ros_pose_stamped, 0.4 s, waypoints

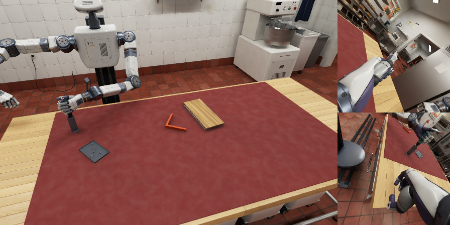R 382 -571 94, -6 -1 -100, 37 93 -4, 17, tips 17 24 107, 17 70 108, 7 43 74, -10 40 66, -21 39 60. L 577 -247 205, -16 -99 0, -99 16 0, 0, tips 64 -95 80, 22 -52 81, 5 -51 82, -12 -51 83, -30 -57 84. Base. Camera 1658 125 833, -78 20 -59, 25 97 0
right_pose: {position: {x: 0.3825, y: -0.5713, z: 0.0944}, orientation: {x: -0.188, y: -0.982, z: 0.012, w: 0.029}}
right_gripper: {position: 0.0172}
right_thumb: {thumb_x: 0.0168, thumb_y: 0.0243, thumb_z: 0.1067}
right_index: {index_x: 0.0169, index_y: 0.0696, index_z: 0.1078}
right_middle: {middle_x: 0.0066, middle_y: 0.0435, middle_z: 0.0739}
right_ring: {ring_x: -0.0097, ring_y: 0.0404, ring_z: 0.0664}
right_little: {little_x: -0.0213, little_y: 0.0391, little_z: 0.0595}
left_pose: {position: {x: 0.5774, y: -0.2467, z: 0.2052}, orientation: {x: 0.458, y: -0.538, z: 0.458, w: 0.539}}
left_gripper: {position: 0.0000}
left_thumb: {thumb_x: 0.0644, thumb_y: -0.0955, thumb_z: 0.0795}
left_index: {index_x: 0.0222, index_y: -0.0523, index_z: 0.0807}
left_middle: {middle_x: 0.0051, middle_y: -0.0506, middle_z: 0.0818}
left_ring: {ring_x: -0.0120, ring_y: -0.0513, ring_z: 0.0827}
left_little: {little_x: -0.0304, little_y: -0.0572, little_z: 0.0837}
base: {forward: 0.0000, left: 0.0000, turn_left: 0.000}

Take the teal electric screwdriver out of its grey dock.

right_pose: {position: {x: 0.3820, y: -0.5712, z: 0.0944}, orientation: {x: -0.188, y: -0.982, z: 0.012, w: 0.029}}
right_gripper: {position: 0.0175}
right_thumb: {thumb_x: 0.0168, thumb_y: 0.0244, thumb_z: 0.1066}
right_index: {index_x: 0.0168, index_y: 0.0696, index_z: 0.1078}
right_middle: {middle_x: 0.0066, middle_y: 0.0435, middle_z: 0.0740}
right_ring: {ring_x: -0.0098, ring_y: 0.0405, ring_z: 0.0664}
right_little: {little_x: -0.0213, little_y: 0.0390, little_z: 0.0589}
left_pose: {position: {x: 0.5780, y: -0.2486, z: 0.2757}, orientation: {x: 0.461, y: -0.540, z: 0.457, w: 0.536}}
left_thumb: {thumb_x: 0.0640, thumb_y: -0.0957, thumb_z: 0.0798}
left_index: {index_x: 0.0221, index_y: -0.0508, index_z: 0.0774}
left_middle: {middle_x: 0.0051, middle_y: -0.0492, middle_z: 0.0785}
left_ring: {ring_x: -0.0120, ring_y: -0.0503, ring_z: 0.0807}
left_little: {little_x: -0.0304, little_y: -0.0563, little_z: 0.0827}
base: {forward: 0.0000, left: 0.0001, turn_left: 0.000}
